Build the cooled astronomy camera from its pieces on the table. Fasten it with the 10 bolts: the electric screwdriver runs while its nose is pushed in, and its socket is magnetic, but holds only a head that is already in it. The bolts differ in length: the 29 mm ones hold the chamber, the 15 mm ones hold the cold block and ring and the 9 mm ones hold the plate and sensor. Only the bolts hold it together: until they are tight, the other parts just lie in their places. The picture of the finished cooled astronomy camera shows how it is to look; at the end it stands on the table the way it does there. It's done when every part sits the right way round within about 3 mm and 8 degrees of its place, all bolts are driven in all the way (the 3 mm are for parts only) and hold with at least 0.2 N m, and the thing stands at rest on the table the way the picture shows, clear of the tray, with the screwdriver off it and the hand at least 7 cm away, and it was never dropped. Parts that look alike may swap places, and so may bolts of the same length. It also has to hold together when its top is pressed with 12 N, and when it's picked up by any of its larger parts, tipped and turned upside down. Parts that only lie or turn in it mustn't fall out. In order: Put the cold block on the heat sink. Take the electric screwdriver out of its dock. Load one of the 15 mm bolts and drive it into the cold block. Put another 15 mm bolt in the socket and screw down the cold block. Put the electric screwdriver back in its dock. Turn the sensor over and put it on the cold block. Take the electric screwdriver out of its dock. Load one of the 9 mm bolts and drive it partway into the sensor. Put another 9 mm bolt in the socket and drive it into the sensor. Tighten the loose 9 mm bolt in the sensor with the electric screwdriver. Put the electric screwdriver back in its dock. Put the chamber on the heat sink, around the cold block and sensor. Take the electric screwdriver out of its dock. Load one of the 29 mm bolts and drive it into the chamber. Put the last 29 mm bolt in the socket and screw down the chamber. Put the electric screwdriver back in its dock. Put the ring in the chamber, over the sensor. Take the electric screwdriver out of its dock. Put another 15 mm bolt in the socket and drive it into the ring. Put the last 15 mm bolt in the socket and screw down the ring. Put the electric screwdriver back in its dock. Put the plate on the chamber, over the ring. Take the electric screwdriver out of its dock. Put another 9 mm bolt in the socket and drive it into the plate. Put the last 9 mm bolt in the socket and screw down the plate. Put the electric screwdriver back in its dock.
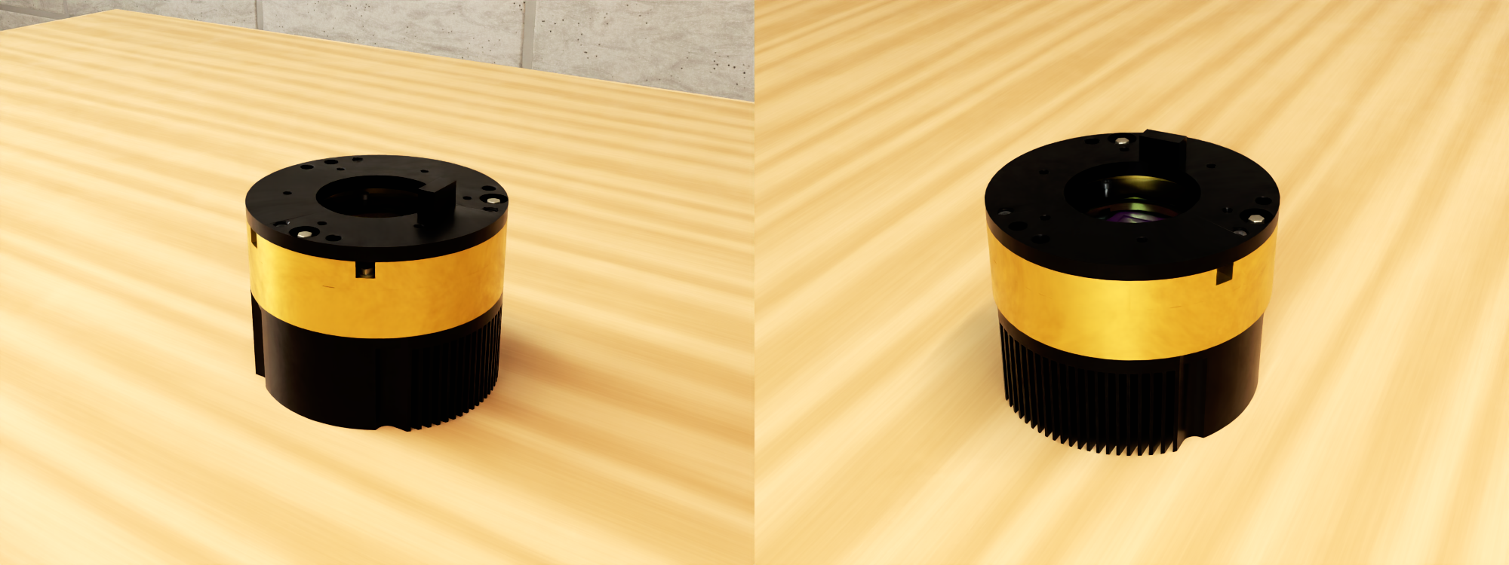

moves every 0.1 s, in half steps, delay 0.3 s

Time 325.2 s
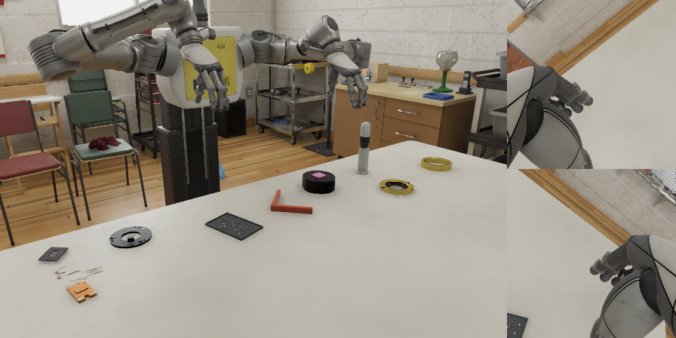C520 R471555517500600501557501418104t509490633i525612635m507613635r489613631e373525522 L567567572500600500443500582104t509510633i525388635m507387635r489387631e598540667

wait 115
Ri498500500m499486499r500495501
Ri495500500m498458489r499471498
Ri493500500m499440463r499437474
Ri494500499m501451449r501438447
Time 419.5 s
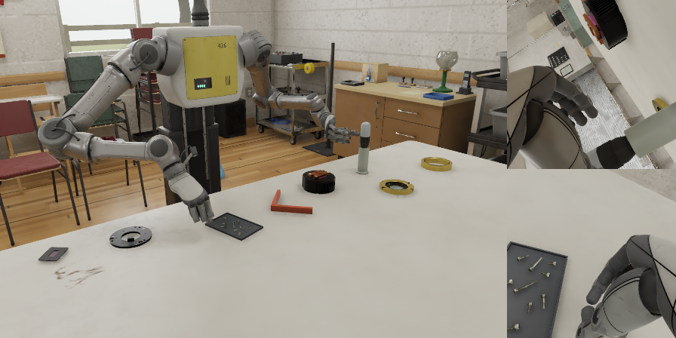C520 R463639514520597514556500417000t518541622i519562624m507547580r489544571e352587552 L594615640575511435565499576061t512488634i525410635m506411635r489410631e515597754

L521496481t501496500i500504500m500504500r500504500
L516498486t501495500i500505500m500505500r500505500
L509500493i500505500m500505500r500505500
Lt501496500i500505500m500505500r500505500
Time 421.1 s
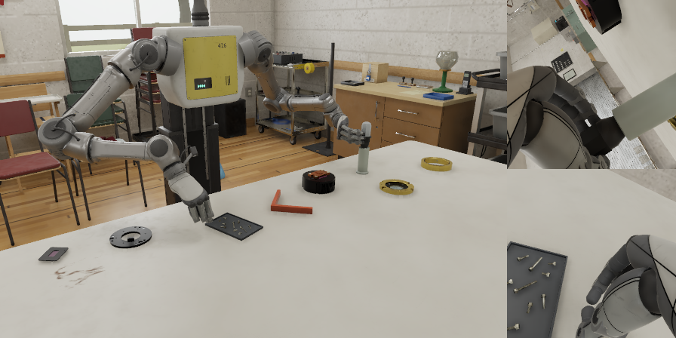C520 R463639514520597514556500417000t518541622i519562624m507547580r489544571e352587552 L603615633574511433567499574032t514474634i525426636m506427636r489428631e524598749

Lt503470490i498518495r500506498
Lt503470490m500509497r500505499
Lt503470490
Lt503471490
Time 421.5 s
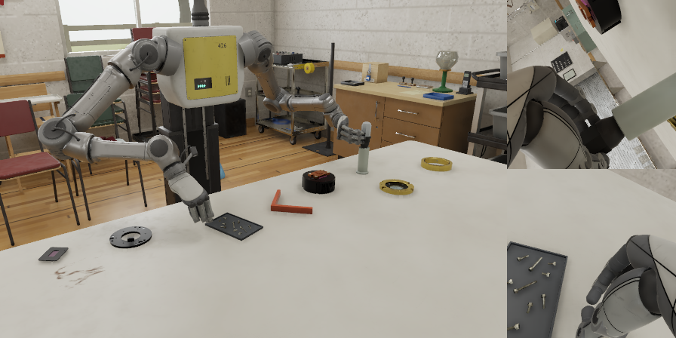C520 R463639514520597514556500417000t518541622i519562624m507547580r489544571e352587552 L603615633574511434567499574028t515472634i524427635m507428635r489430631e524598749

Lt503471490
Lt503471490r500506498
Lt503471490
Lt503471490
Lt503471490r500505498
Lt503471490
Lt502471490
Lt502471490
Lt502471490r500504499
Lt502471490
Lt502471490
Lt502471490r500505499
Lt502471490
Lt502471490
Lt502471490
Lt502471490
Lt502471490
Lt502471490
Lt502471490
Lt502471490
Lt502471490
Lt502471490
Lt502471490
Lt502471490
Lt502471490
Lt502471490
Lt502471490
Lt502471490
Lt502471490
Lt502471490
Lt502471490
Lt502471490
Lt501471490
Lt501471490
Lt501471490
Lt501471490
Lt501471490
Lt501471490
Lt501471490
Lt501471490
Lt501471490
Lt501471490
Lt501471490
Lt501471490
Lt501471490
Lt501471490
Lt501471490
Lt501471490
Lt501471490
Lt501471490
Lt501471490
Lt501471490
R504496501500498500500t500499500 Lt501471490
R514488502502494500500 Lt501471490
R528478502502486498500 Lt501471490
R550472504503476496500 Lt501471490
R568478506505466495500 Lt501471490
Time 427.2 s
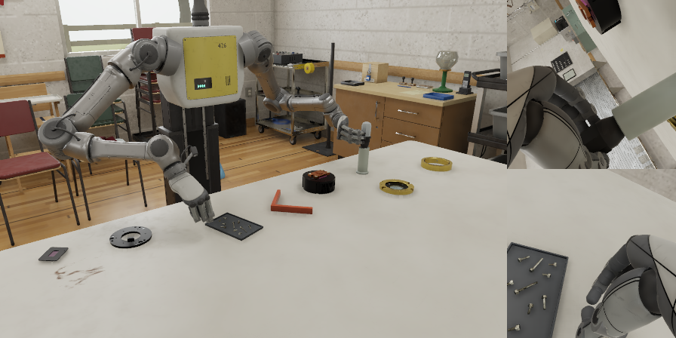C520 R464638514520597515558501419000t518540622i519562624m507547580r489544571e353586551 L603615633574511434567499574028t515472634i524427635m507428635r489430632e524598749

R584492509507458493500 Lt500471490m499510497
R588508508507456493500 Lt500471490
R580524506507462495500 Lt500471490
R564532504505470495500 Lt500471490
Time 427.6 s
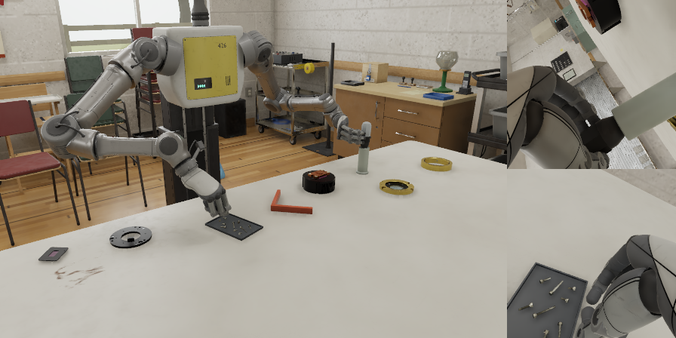C520 R475634516519596521573501431000t518540622i519562624m507547580r489544571e359583544 L603615633574511434567499574028t515472634i524427635m507428635r489430632e524598749

R542530504503478494500 Lt500471490
R524522504503488496500 Lt500471490
R508510501500496498500 Lt500471490
Lt500471490
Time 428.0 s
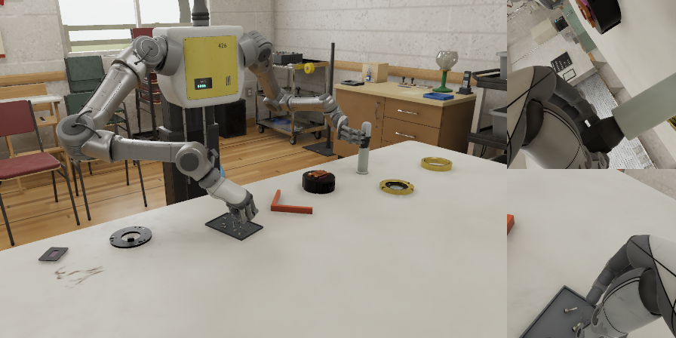C520 R491640517515594530588501452000t518540622i519562624m507547580r489544571e374581535 L603615633574511434567499574027t515472634i524427635m506428635r489430632e524598750

Lt500471490
R498498502500500500500 Lt500471490r501506498
Lt500471490
Lt500471490
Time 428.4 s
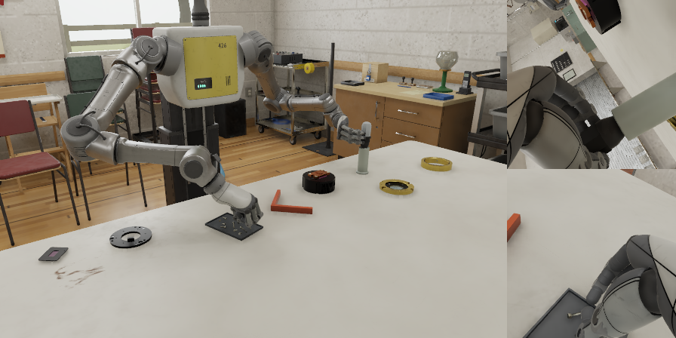C520 R493642517515594531590500456000t518540622i519562624m507547580r489544571e377582534 L603615633574511434567499574027t515472634i524427635m506428635r489430632e524598750

Lt500471490r500505499
Lt500471490
Lt500471490
Lt500471490r500506498
Lt500471490
Lt499471490
Lt499471490
Lt499471490
Lt499471490
Lt499471490
Lt499471490
Lt499471490
Lt499471490
Lt499471490
Lt499471490
Lt499471490
Lt499471490
Lt499471490
Rt500499500 Lt499471490
R501502504t500497500i500502500 Lt499471490
R503506509 Lt499471490
R504512513500502500500 Lt499471490
R505518517500504500500 Lt499471490m500510496
R504520515500504500500 Lt499471490
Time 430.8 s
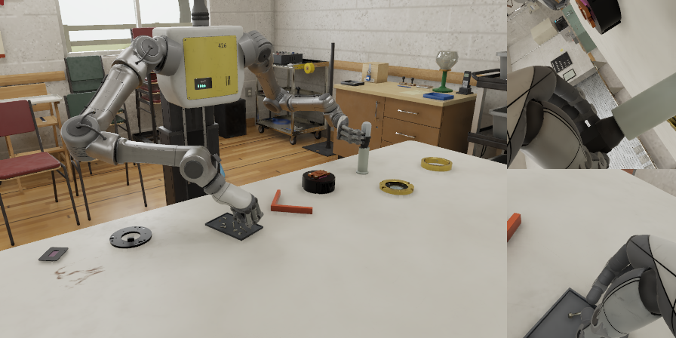C520 R493643518515594531590500456001t518538622i519563624m507547580r489544571e378583534 L603615633574511434567499574027t515472634i524427635m506429635r489430632e524598750

R500518510 Lt499471490
R499514504 Lt498471490i499517495
R500510502 Lt498471490
Lt498471490
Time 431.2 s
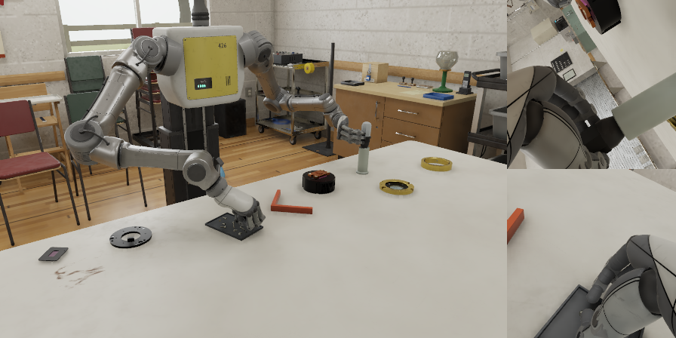C520 R494647520516594531589501454002t518537622i519563624m507547580r489544571e378587537 L603615633574511434567499574027t515472634i524427635m506429635r489430632e524598750

Lt498471490r500505499
Ri499501500 Lt498471490
Lt498471490
Lt498471490r500506498
Ri499501501 Lt498471490
R498500500 Lt498471490
R496502497t500500501i499502501 Lt498471490
Lt498471490
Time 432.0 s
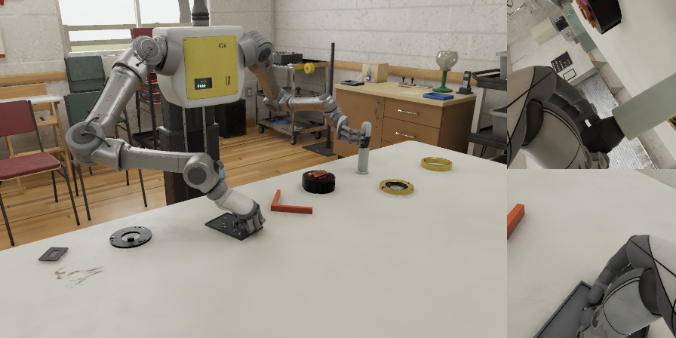C520 R494648521516594531589501454001t518537622i519563623m507547580r489544571e379587537 L603615633574511433567499574027t515472634i525428635m506429635r489430632e524598750

R496502497 Lt498471490
Rt500501500i500499501 Lt498471490
R498500500t501504500i501496500 Lt498471490
Lt498471490
Rt501505500i501496500 Lt498471490
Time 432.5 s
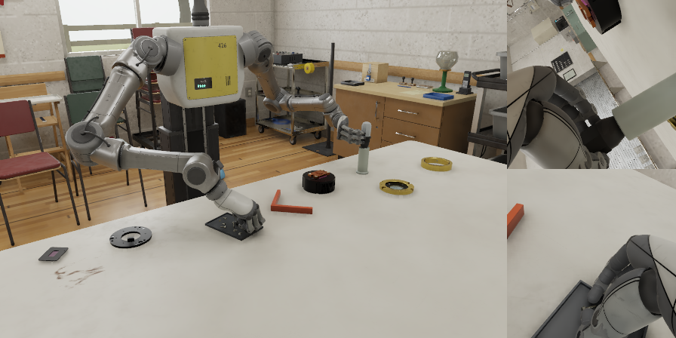C520 R494648520516594531589500454001t518538622i519564623m507547580r489544571e378587537 L603615633574511433567499574027t515472634i525427635m506429635r489430632e524598749

Rt501504500i500496500 Lt498471490
Rt501504500 Lt498471490
Rt500501500i499500500 Lt498471490
Rt500503499i500497499m500500499r500500499 Lt498471490
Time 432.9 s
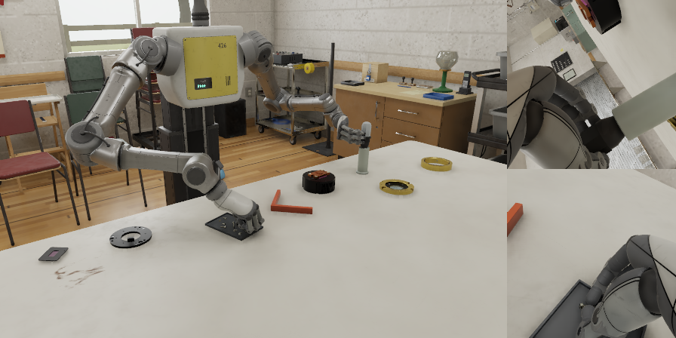C520 R494648520516594531589501454000t518542622i520560623m507547580r489544571e378587537 L603615633574511434567499574027t515472634i525428635m506429635r489430632e524598750

Rt500504498i501496498m500500496r500500497 Lt498471490
Lt498471490
Rm500500496r500500497 Lt498471490
Rm500500497r500500497 Lt498471490
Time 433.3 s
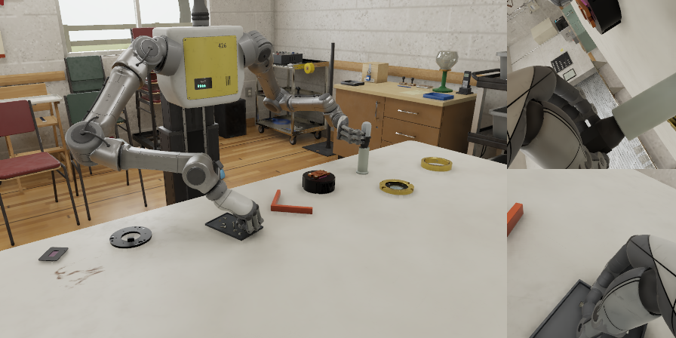C520 R494648520516594531589501454000t519545622i520557623m507547580r489544571e378587537 L603615633574511433567499574027t515472634i525428635m506429635r489430632e524598750

Rm500500497 Lt498471490
Rr500501498e503514509 Lt498471490
Rm500500498 Lt498471490
R500500502t500505498r500501499 Lt498471490
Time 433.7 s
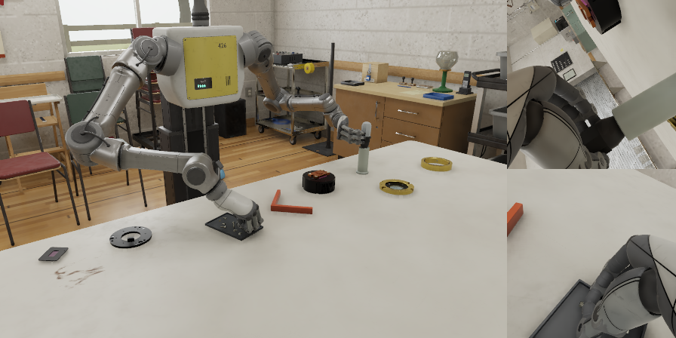C520 R494648520516594531589501454000t519545622i520557623m507547575r489544566e378587537 L603615633574511434567499574027t515472634i525428635m506429635r489430632e524598750

Rt500505498r500501499 Lt498471490
R498498502m500500498r500501498 Lt498471490
R498494502t500504499i500497499m500500499r500500499 Lt498471490
R498486502 Lt498471490
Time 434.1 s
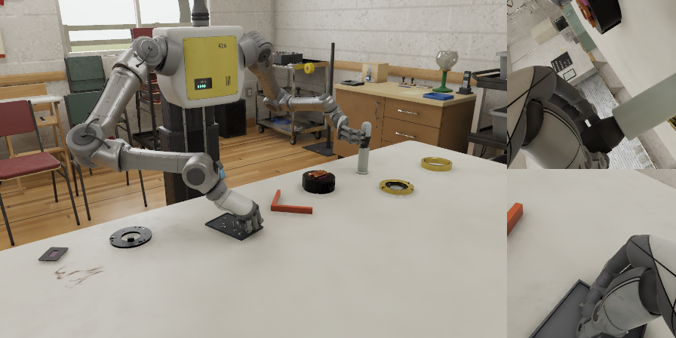C520 R494648520516594531589501454000t519545622i520557623m507547573r489545565e378589538 L603615633574511433567499574027t515472634i525428635m506429635r489430632e524598750

R500478502t500504498i500496498 Lt498471490
R500476502t501506498i501495498 Lt498471490
R500476500i501494497m500501499r500501499 Lt498471490
R500484500t501507497i502493497m500501498r500501498 Lt498471490
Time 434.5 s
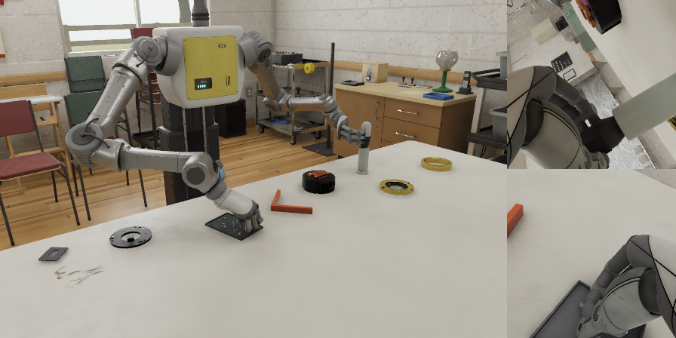C520 R493647520516594531589501454000t519545622i520557623m507547571r489545564e378588538 L603615633574511434567499574027t515472634i525428635m506429635r489430632e524598750

R498492502m500501497 Lt498471490
Rt501507497r500501498 Lt498471490
Rt501507497i500493496 Lt498471490
R500498500t501507497m500500499 Lt498471490
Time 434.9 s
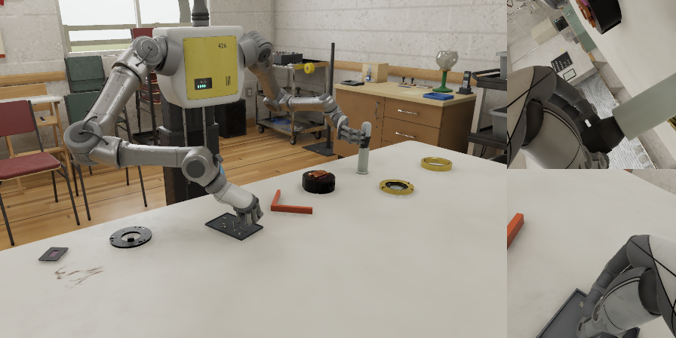C520 R494643520516594531589501454000t519546622i520557624m507548570r489546562e377586537 L603615633574511434567499574027t515472634i525428635m506429635r489430632e524598750

Rt501507497 Lt498471490
Lt498471490
Lt498471490
R500498502 Lt498471490
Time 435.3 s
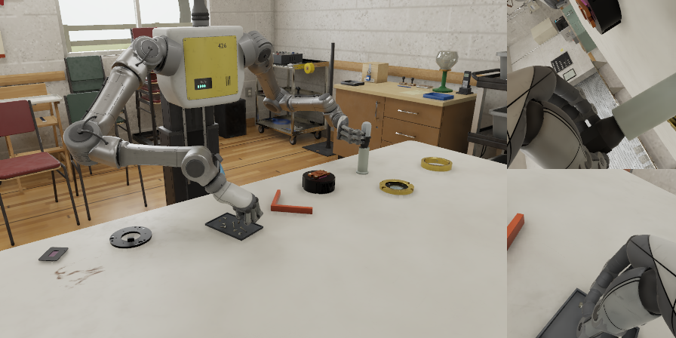C520 R493643520516594531589501454000t519545622i520557624m507549568r489547561e377586537 L603615633574511434567499574027t515472634i525428635m506429635r489430632e524598750

Lt498472490
Lt498472490
Lt498472490
Lt498471490
Rr500500499 Lt497471490
Lt497472490
Lt497472490i498518494
Lt497472490
Lt497471490
Lt497471490r500505499
Lt497471490
Lt497471490
Lt497471490
Lt497471490r500506498
Lt497471490
Lt497471490
R500496502 L500496502t497471490
R498490502t501508496 L498490502t497471490
R498482500502500498500t501508496 L498476502t497471490
R496476497509500497500t501508496 L498460500t497471490i498517495r500505499e522474516
R495470493515500494500t500508497 L498442500t497471490
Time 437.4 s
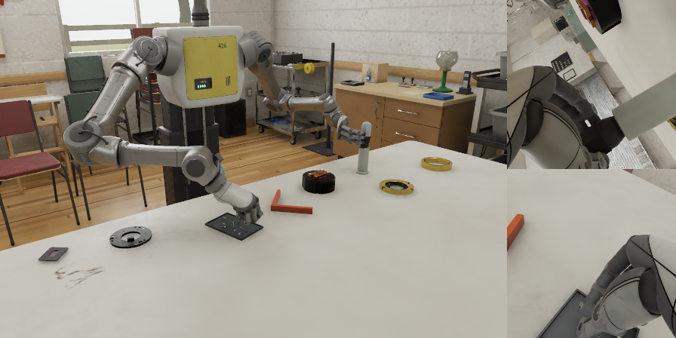C520 R494642520516594531589501454000t519545622i520557624m507549568r489547560e377586537 L603615633574511434567499574027t515472634i525428635m506429635r489430632e524598750

R494462487519500493500t500508497 L496426499t497471490e534452528
R494460485526502492500t500508497 L496416501t497471490
R494458485530502490500t500508496 L498412500t497471490r500506498e537446524
R492458485530500488500t500507496 L502416490500500502500t497471490
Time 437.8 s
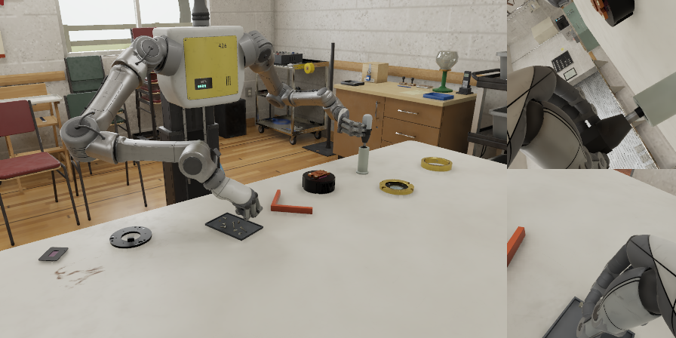C520 R493636519519590540589502454000t519545622i520557624m507549568r489547560e376581534 L603603633574512434567499574027t515472634i525428635m506429635r489430632e529590755

R494458485530500488500t500507496 L502422474501500504500t497471490
R495460483532502489500t500508497 L505432452503500509500t497471490r500505498
R495462483532502489500t500508497 L508446432506500515500t497471490
R495462483532500489500t500508497 L511454415509500522500t497471490e575564396
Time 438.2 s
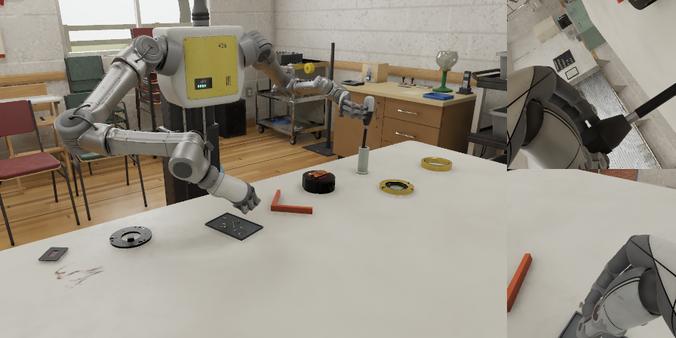C520 R493627516526577558589505454000t519545622i520556623m507549568r489547560e375575531 L603586631573514434567500574027t515472634i525428635m506429635r489431632e538582757

R494460485532500489500t500508497 L511458401510498524500t497471490r500504499
R494464487528500490500t500507496 L508462394512496524500t497471490
R494470489524500491500t500507496 L502464393514496524500t497471490
R495478493519500493500t500507496 L496466396516496527500t497471490
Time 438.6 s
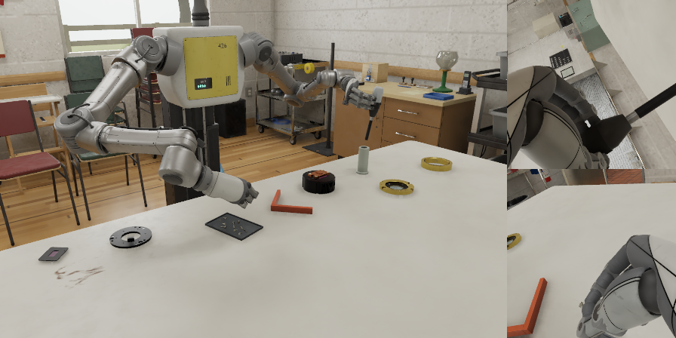C520 R492618513532559574589509454000t519546622i520557623m507549568r489547560e377576530 L606577613571529435566504575027t515472634i524428635m506429635r489431631e553593737

R494484497513500494500t500508497 L490466395516496527500t497471490e586482364
R496490499507500497500t500508497 L486468397518494525500t497471490
Rt500508497 L478472395519490523500t497471490
R498498500502500500500t500508497 L469478398517488521500t497471490e543476353
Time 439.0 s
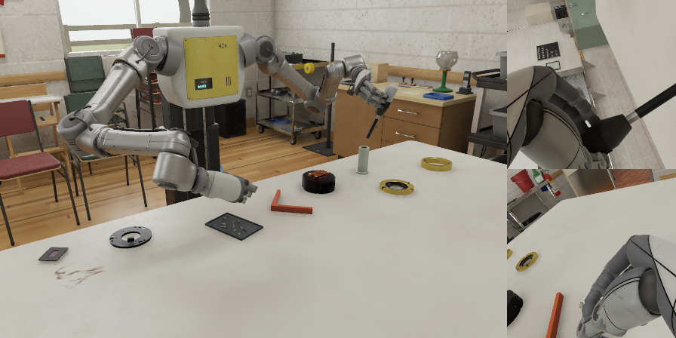C520 R492612512535547581589510456000t519545622i520556623m507549568r489547560e378577531 L606572590566549443562508578027t515472634i524428635m506429635r489430631e573593709

Rt500507497 L459482399517486519500t497471490
Rt500507497 L446486403516482515500t497471490
Rt500507496 L437490407511480510500t497471490e491490361
Rt500507496 L426496416505480505500t497471490
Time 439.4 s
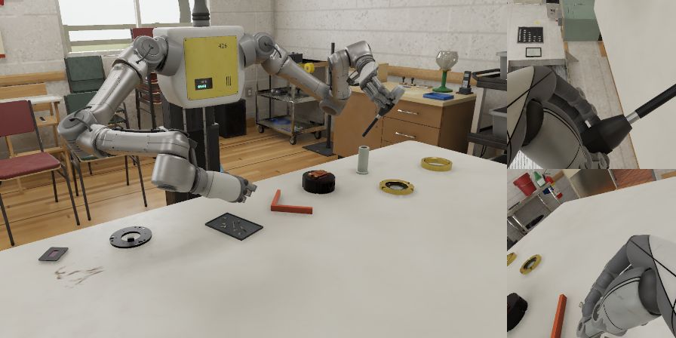C520 R492612511535545582589511456000t519546622i520557623m507549568r489547560e379577530 L601568569561566457553506584027t515472634i524428635m506429635r489430631e583587679

Rt500507497 L417504422502478500500t497471490m500509497
Rt500508497 L413512436495476495500t496471490
Rt500508497 L407518445487476492500t496471490
R499496504t500508497 L405524459479480491500t496471490
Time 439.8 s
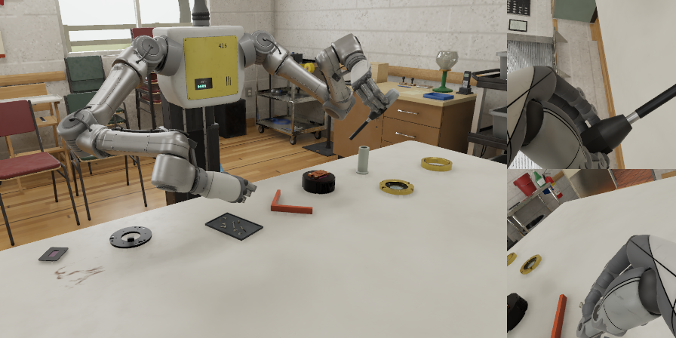C520 R491612511535545582589511456000t519545622i520556623m507549568r489547560e379577531 L587568551564571472538502592027t515472634i524428635m506429635r489430632e579586652

Rt500507497 L405528471473482490500t496471490
Rt500507496 L408528482469486489500t496471490
Rt500507496 L409526488469490489500t496471490
Rt500507497 L412528492467494491500t496471490
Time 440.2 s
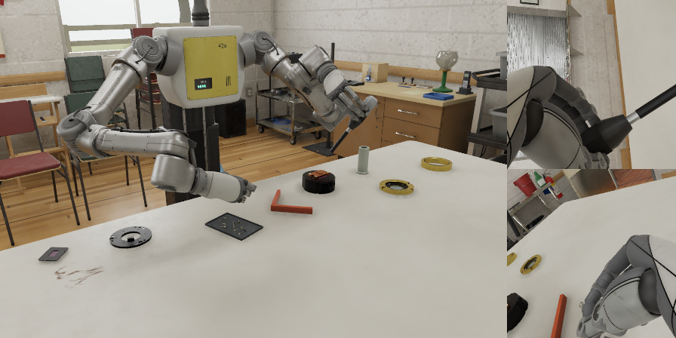C520 R491612511535545582589511456000t519546622i520557623m507549568r489547560e378577531 L568572541573563474523514596027t515472634i525428635m506429635r489430632e565595640

Rt500508497 L419530498465496491500t496471490
Rt500508497i501494497 L423530502463498492500t496471490
Rt500508497 L424528505463500492500t496471490
Rt500508497 L426528509464504495500t496471490
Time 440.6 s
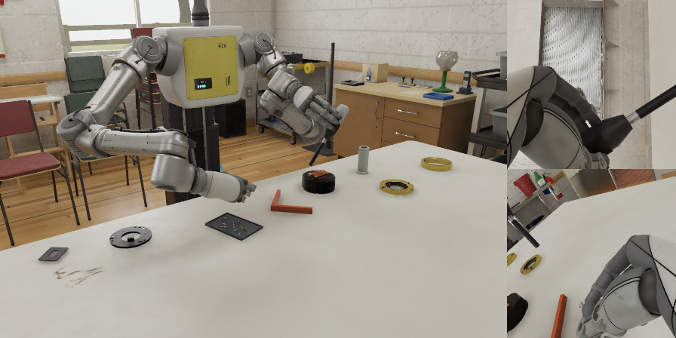C520 R491612511535545582589511456000t519545622i520556623m507549568r489547560e379577531 L550578538579551464519536592027t515472634i524428635m506429635r489430632e550608641

Rt500507496 L427528513464506495500t496470490e465532541
Rt500507496 L429532517464508495500t496470490
Rt500507496 L428534519464512496500t496470490i499516495
Rt500508497 L432532520468512497500t496470490
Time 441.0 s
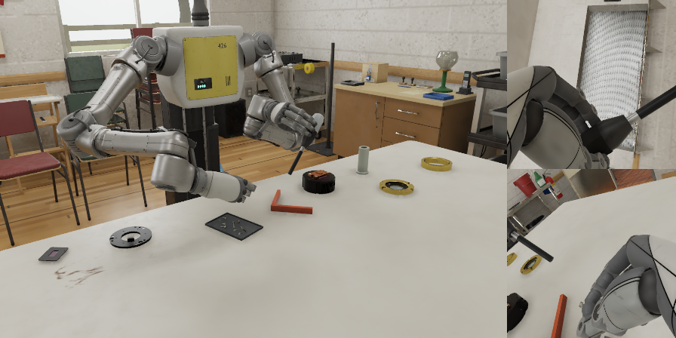C520 R491612511535545582589511456000t519546623i520557624m507549568r489547560e379577531 L533583539580536451522558579027t515473634i524429635m506429635r489430632e539617649

Rt500508497 L441528517470512497500t496470490
Rt500508497 L455520513476510498500t496470490e505500507
Rt500507496 L470514510484506500500t496470490i498515495
Rt500507496 L485506506490502498500t496470490
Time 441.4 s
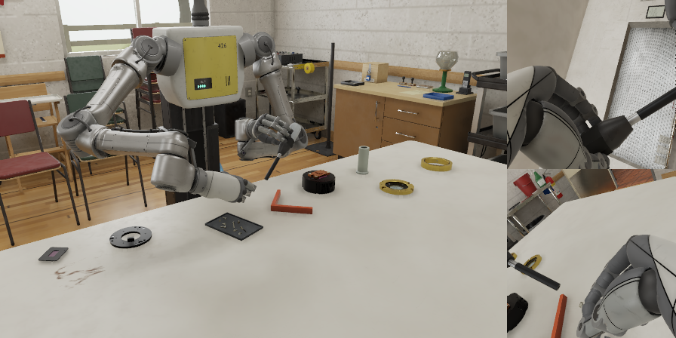C520 R491612511535545582589511456000t519546622i520557623m507549568r489547560e379577530 L520589541576522439529572563027t515473634i525429635m506430635r489430632e536620656

Rt500507496 Lt496470490
Rt500508497 Lt496470490
Rt500508497 Lt496470490
Rt500508497 Lt496470490
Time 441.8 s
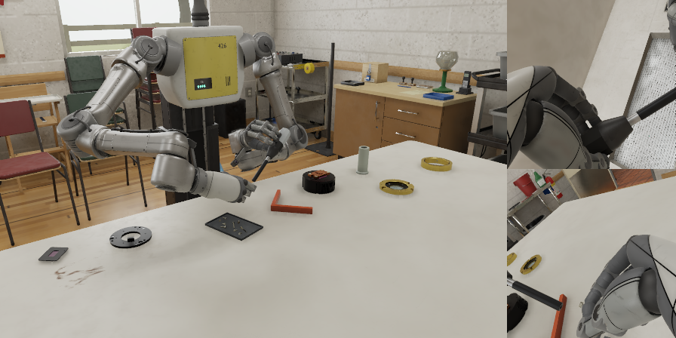C520 R491612511535545582589511456000t519545622i520556623m507549568r489547560e379577530 L513592542574514434532579553027t515473634i525429635m506430635r489430632e536621657

Rt500507496 Lt496470490
Rt500507496 Lt496470490
Rt500507496 Lt496470490
Rt500508497 Lt496470490
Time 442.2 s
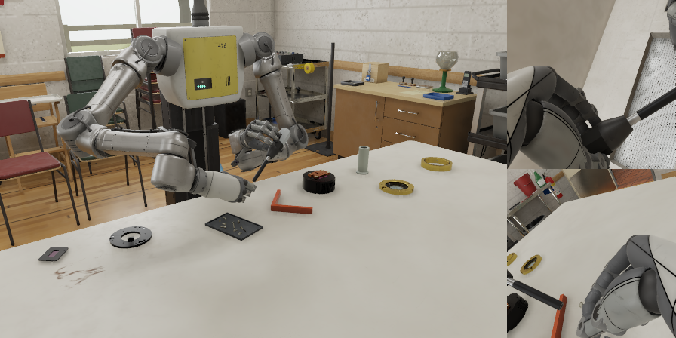C520 R491612511535545582589511456000t519546623i520557624m507549568r489547560e379577530 L513592542574515434532578553027t515473634i525429635m506430635r489430632e536621657

Rt500508497 Lt496470490
Rt500508497 Lt497470490
Rt500507496 Lt497470490
Rt500507496 Lt497470490
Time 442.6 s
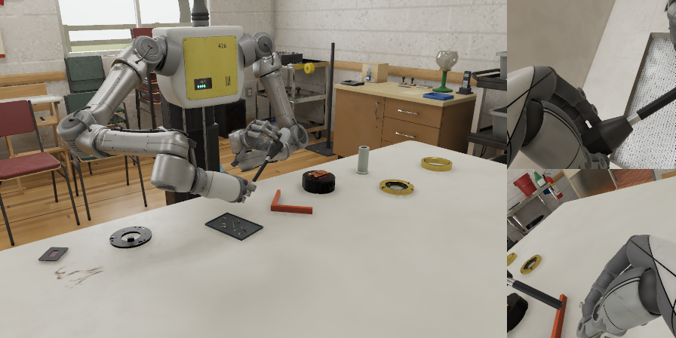C520 R491612511535545582589511456000t519546623i520557624m507549568r489547560e379577530 L514592542574515434532578553027t515473634i525429635m506430635r489430632e536621657

Rt500507496 Lt497470490
Rt500508497 Lt497470490
Rt500508497 Lt497470490
Rt500508497 Lt497470490
